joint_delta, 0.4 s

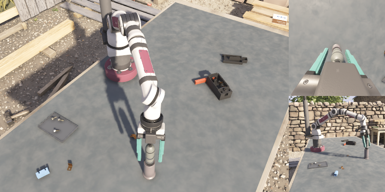R joints 85 56 55 -24 65 5, 30 -595 126, -7 -25 -97, -97 26 0, 58. Camera -66 -1007 880, 13 67 -73, 98 -18 0

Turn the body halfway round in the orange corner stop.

R497464506490536488500
